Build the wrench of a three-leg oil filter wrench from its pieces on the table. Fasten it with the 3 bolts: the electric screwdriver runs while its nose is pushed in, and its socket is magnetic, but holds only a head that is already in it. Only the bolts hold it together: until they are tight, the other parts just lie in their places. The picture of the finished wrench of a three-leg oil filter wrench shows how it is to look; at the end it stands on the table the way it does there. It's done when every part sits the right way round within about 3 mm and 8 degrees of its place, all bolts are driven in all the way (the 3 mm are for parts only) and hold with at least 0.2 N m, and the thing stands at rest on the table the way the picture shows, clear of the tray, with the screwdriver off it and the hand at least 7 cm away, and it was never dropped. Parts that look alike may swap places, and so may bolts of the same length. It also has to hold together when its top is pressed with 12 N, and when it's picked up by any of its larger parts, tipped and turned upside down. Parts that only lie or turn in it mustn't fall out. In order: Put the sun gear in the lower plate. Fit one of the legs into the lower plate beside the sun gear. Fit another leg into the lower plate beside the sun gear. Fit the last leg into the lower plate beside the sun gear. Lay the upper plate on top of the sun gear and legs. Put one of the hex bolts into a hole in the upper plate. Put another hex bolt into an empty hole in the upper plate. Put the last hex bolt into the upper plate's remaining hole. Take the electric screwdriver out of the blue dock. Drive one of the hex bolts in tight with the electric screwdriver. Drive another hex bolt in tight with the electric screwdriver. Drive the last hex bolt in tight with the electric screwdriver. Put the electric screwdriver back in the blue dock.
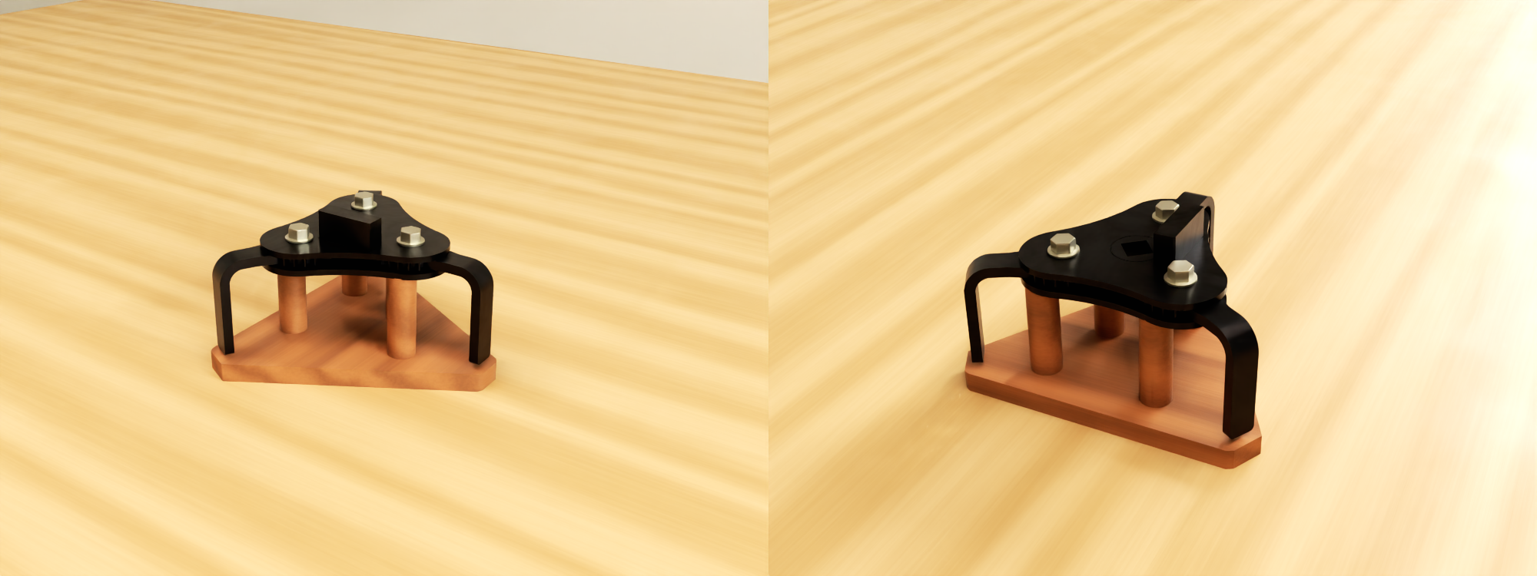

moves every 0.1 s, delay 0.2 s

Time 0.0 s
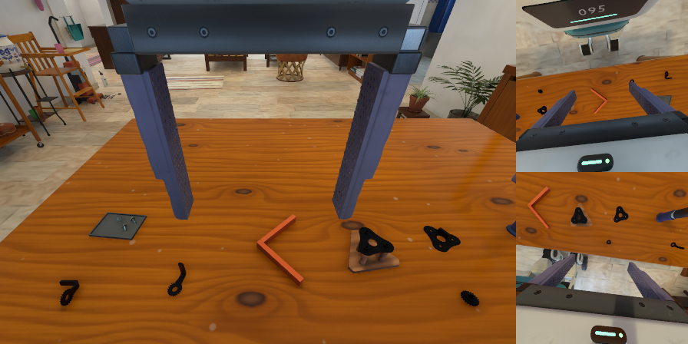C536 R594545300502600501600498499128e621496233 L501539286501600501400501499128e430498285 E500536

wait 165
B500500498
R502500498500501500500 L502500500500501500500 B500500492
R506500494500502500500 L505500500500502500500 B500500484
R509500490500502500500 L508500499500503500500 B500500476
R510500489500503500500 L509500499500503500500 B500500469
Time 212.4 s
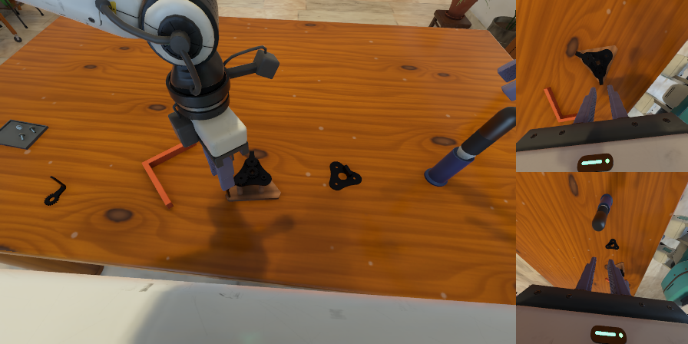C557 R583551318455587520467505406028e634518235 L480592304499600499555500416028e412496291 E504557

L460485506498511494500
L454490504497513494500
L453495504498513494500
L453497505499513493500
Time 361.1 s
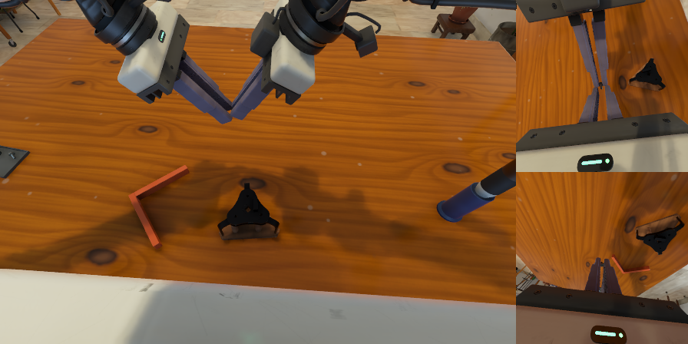C557 R489573328451586516494515401008e593513289 L483575329552585512495517402016e384514281 E504557

R509486496500499499500 L477477496496496501505
R511483493501498496500 L466483496491488501500
R512488484503495490500 L457491496486482501500
R511498471504489480500 L451498495483478501500e484502477
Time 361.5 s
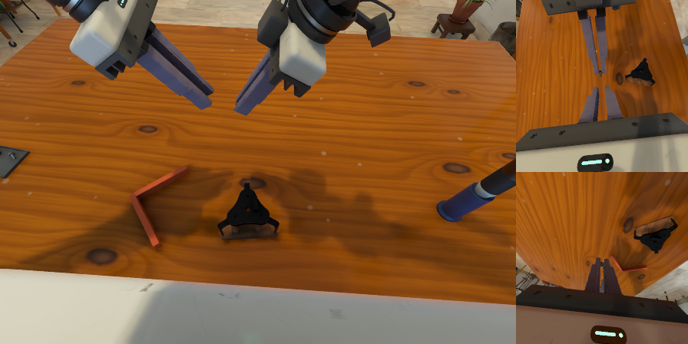C557 R492567327453587516495516401008e595510286 L472565327550586511503511401021e379513274 E504557

R510508465505485474500 L449503496482475502504
R508516463504483471500 L448507496482473503500
R505522463502483471500 L448510497482473504500
R501527463499483472500e442484507 L448512498482472504500
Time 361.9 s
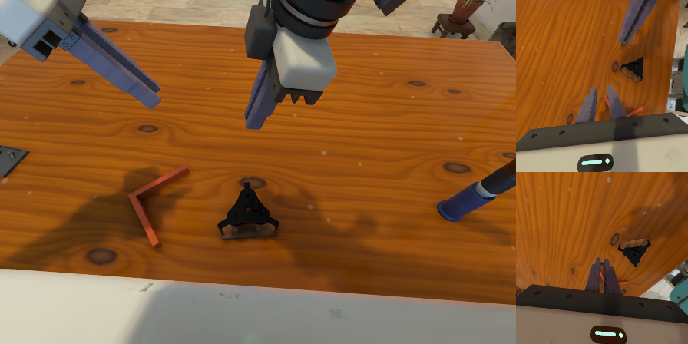C556 R497570312482597516522520405008e584499287 L450566325545589506540486409025e372516264 E504557

R498530467498484474500 L449512499483472504500
R495531471497486479500 L449513499483472505500
R494527478497491486500 L450514500484472506504
R496519487499496493500 L451515500485472506500e497502492
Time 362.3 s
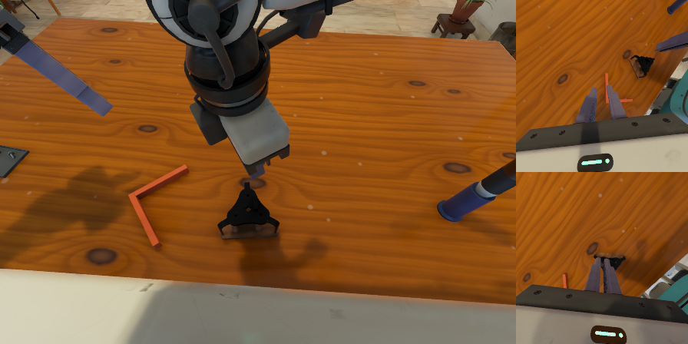C556 R496583298517597514550504413008e559496290 L427571323539592500574468441025e368520257 E504557

R497512494500498498500 L451516499485471507500
R498507498 L450518499486471507500
R498504499499500500500 L450520500486471507500
L450519500487472508500
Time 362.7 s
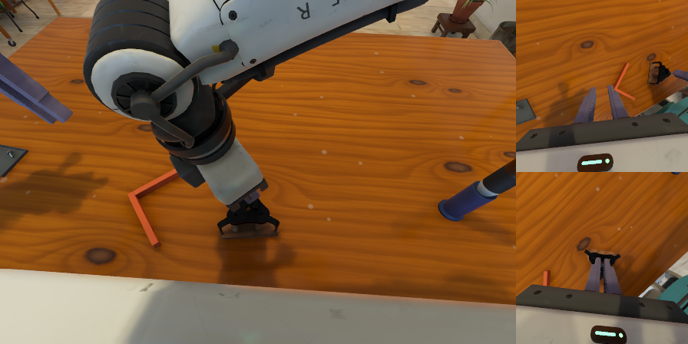C556 R495588294523596514554500416008e551498291 L405577322533594494593467487029e366521254 E504557

R500501499 L452519500488472508500
L453519500489472508500
L453521501490473509500e503497507
L454523503490474509500
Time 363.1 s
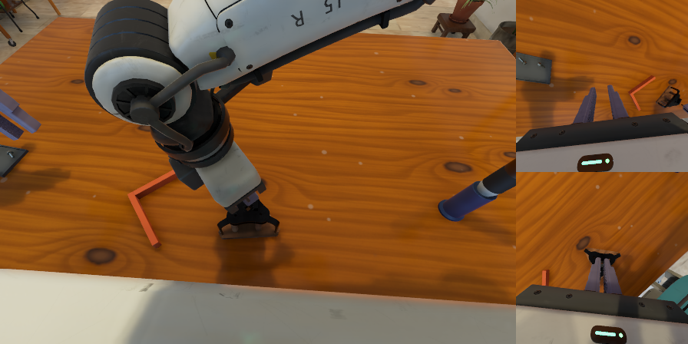C556 R494589293523596513554499416008e551498291 L384585321527596488592479534029e366523255 E504557

L455524504491475508500
L458526504493477508500
L466523505495483507500
L478518506498491505500
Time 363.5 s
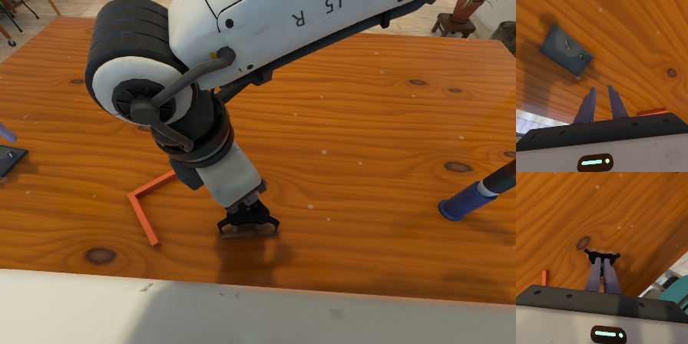C557 R494589293523596513554499416008e551498291 L365595322521596484573496569029e369522261 E504557

L489512505499496503500
L496506502500499501500
hold
hold
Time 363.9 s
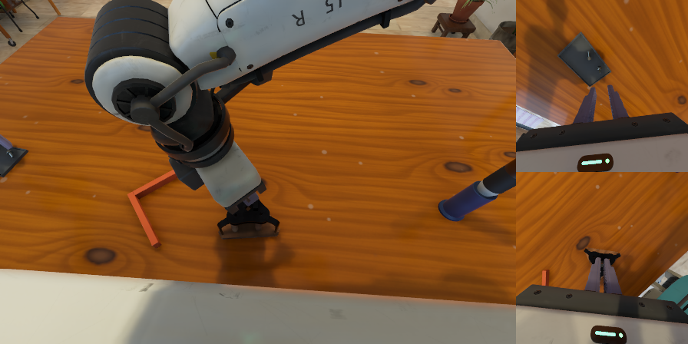C557 R494589293523596513554499416008e551498291 L359601323519597483566501575029e371524266 E504557

hold
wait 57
R499501500
R494504497
R490507493500500499500
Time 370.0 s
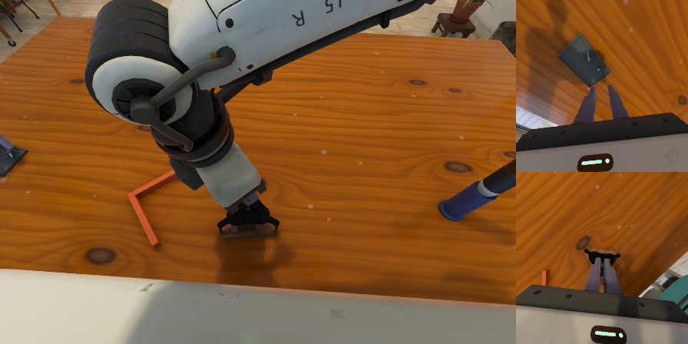C557 R494589293523596513554499416008e551498291 L359601323518597483566501575029e371524266 E504557

R489509492501500499500
R490510492
R493509495
R496507498
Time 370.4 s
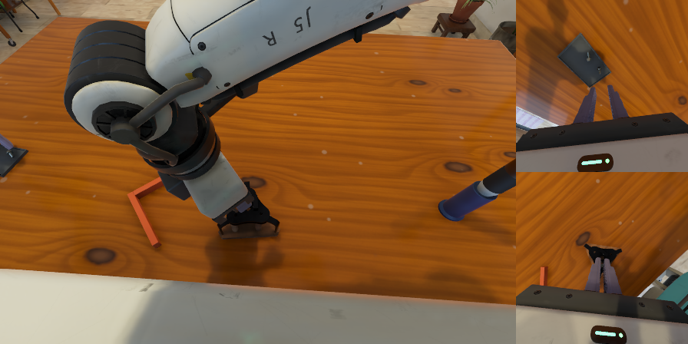C556 R490592291525596514553499416008e544500290 L359601323518597483566501575029e371524266 E504557

R498505499
R500504500
R500503500
R500502500
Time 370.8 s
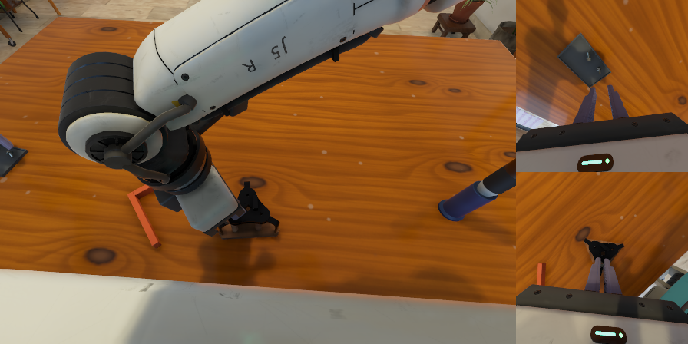C557 R489595290524596514554499416008e543501291 L359601323518597483566501575029e371524266 E504557

hold
R499503499
hold
R498503499
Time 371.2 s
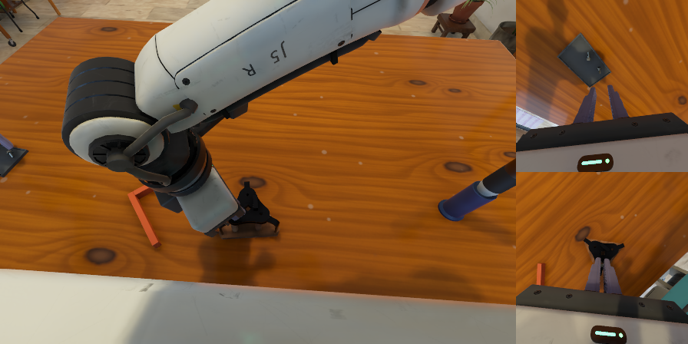C556 R489595290525596514553499415008e542502291 L359601323518597483566500575029e371524266 E504557

R499503499498500503500
R500501499496500505500
R500501500495500508500
R501501500494500509500
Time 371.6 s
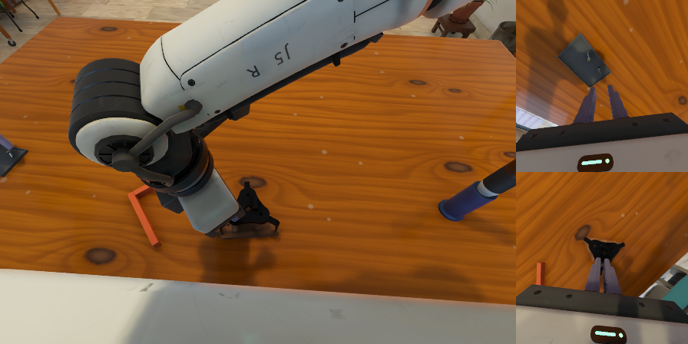C556 R489596289521597512554499416008e545503292 L359601323518597483566501575029e371524266 E504557

R501501500496500506500
R501501501498500502500
hold
R501501501501500499500
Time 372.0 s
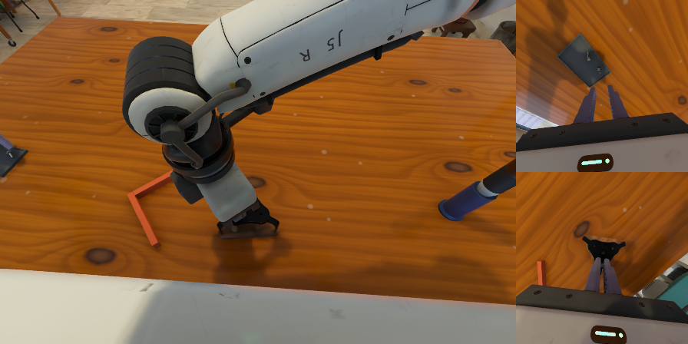C557 R489597289512599506554498416008e553505294 L359601323518597483566500575029e371524266 E504557

R501501501
hold
hold
hold
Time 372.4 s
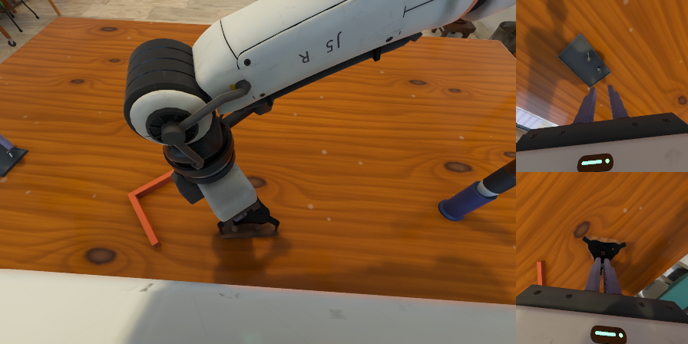C556 R489597290513599506554499416008e553505294 L359601323518597483566500575029e371524266 E504557

hold
hold
hold
hold
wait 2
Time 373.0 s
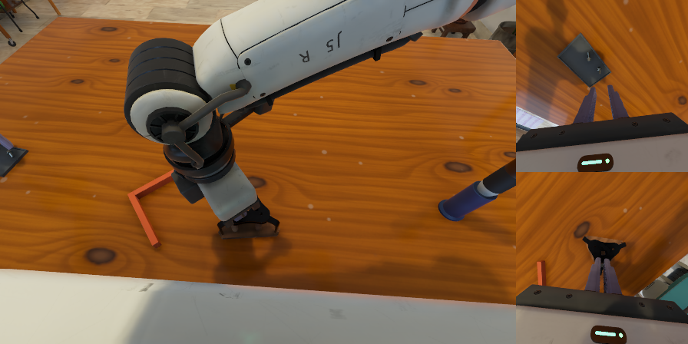C556 R489597290512599506554499416008e553505294 L359601323518597483566500575029e371524266 E504557

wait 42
R500501500500500499500
R500501501501500498500
R500502501
R500502501
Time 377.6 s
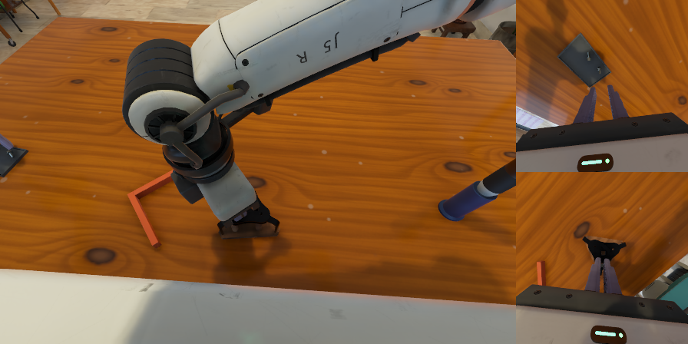C557 R489597290514599507554498416008e551505294 L359601323518597483566501575029e371524266 E504557

R500503500
hold
R499503500
R498503500
R498503500499500502500
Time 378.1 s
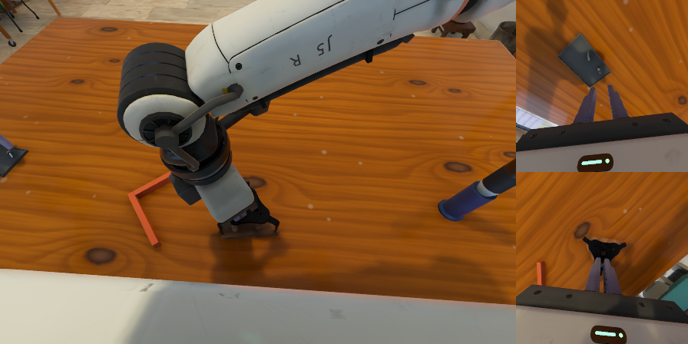C556 R489597290515599507554498416008e551505294 L359601323518597483566500575029e371524266 E504557

R499504500497500505500
R499503501496500507500e519504504
R500503502496500508500 Le499503499
R500503502496500507500
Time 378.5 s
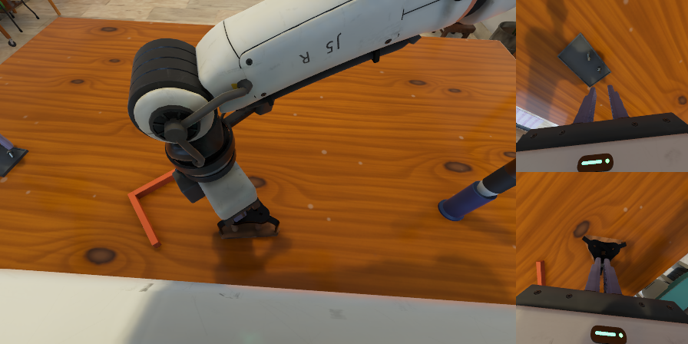C556 R489598290509600503554498416008e555506294 L359601323518597483566500575029e371524266 E504557

hold
R500503501500500501515
R500503501501500500511
hold
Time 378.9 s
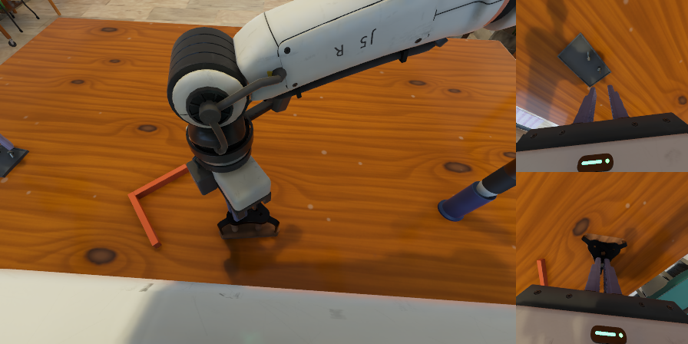C556 R489598290503600499554498416008e560508295 L359601323518597483566501575029e371525266 E504557

hold
hold
hold
hold
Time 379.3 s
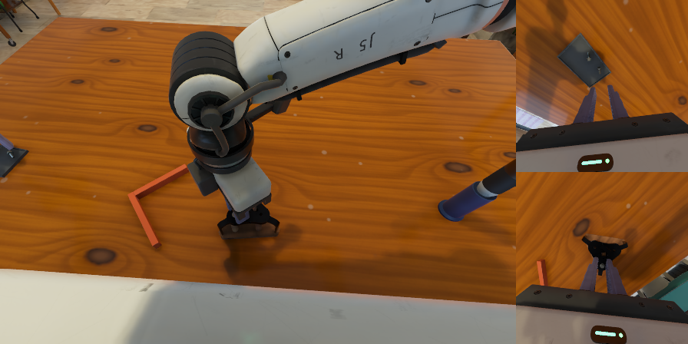C557 R489599290503600500554498416019e560508295 L359601323518597483566501575029e371525266 E504557

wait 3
R500497500
R499491500
R499484500500500500505
R500476500
